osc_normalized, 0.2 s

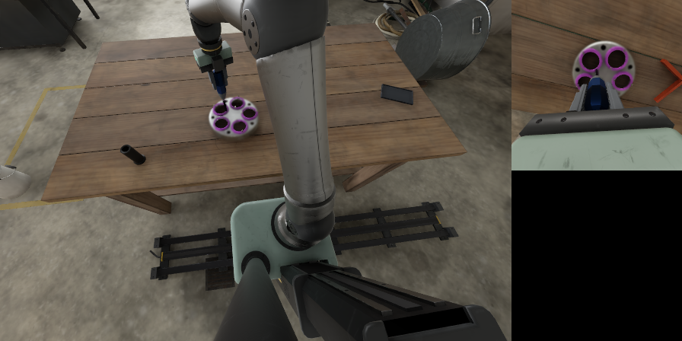R 553 202 183, -1 -1 -100, 34 -94 0, 33. Base. Camera -9 142 630, 40 -5 -91, -13 -99 0

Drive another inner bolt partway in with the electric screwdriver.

[-0.001, 0.002, -0.029, 0.000, 0.000, 0.000, 0.58, 0.000, 0.000, 0.000]
